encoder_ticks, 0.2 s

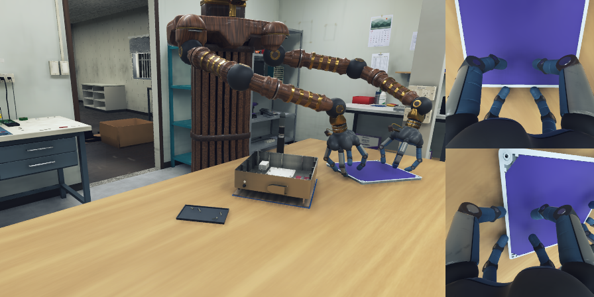R joints -6 77 -101 68 84 -55 37, 654 322 792, 4 33 -94, 78 58 24, 77, tips 0 -52 179, 45 0 177, 0 44 177, -51 -3 179. L joints 64 84 -113 65 114 -69 32, 687 569 792, -3 -32 -95, -78 -58 22, 80, tips 0 50 179, 49 0 179, 0 -50 179, -51 0 179. Torso joints 311. Base. Camera 1654 -654 1198, -91 34 -25, 35 94 1
1975,2919,898,2817,3003,1423,2469,77,0,-52,179,45,0,177,0,44,177,-51,-3,179,2777,3002,766,2786,3343,1261,2410,80,0,50,179,49,0,179,0,-50,179,-51,0,179,311,0,0,2048

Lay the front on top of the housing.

1981,2927,906,2837,2997,1424,2484,64,0,-46,178,43,0,177,0,43,177,-44,1,178,2784,3011,776,2806,3350,1252,2422,65,0,50,179,49,0,179,7,-44,177,-44,10,177,311,0,0,2048
